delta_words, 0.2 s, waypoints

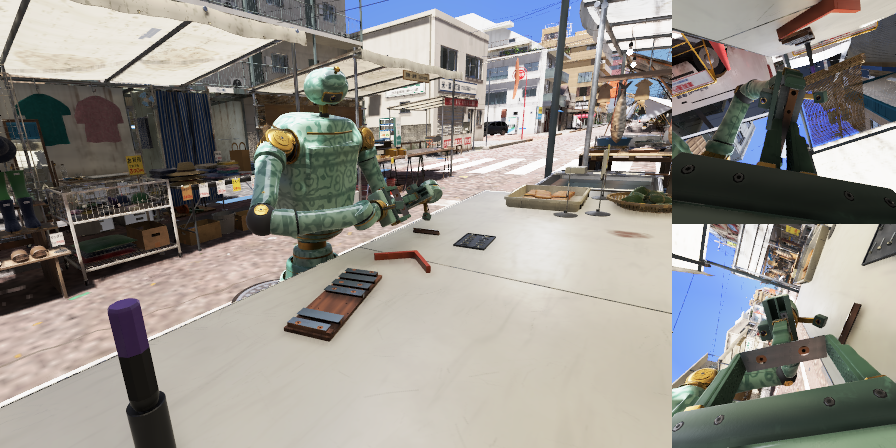R 203 237 1149, 66 0 75, 37 87 -34, 96. L 215 236 1162, -66 0 -75, 65 -50 -57, 8. Base. Camera 374, -1 25 97, 100 5 0

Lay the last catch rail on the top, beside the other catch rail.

R right 0 tipaway 0 close 10 L right 0 tipaway 0 open 21
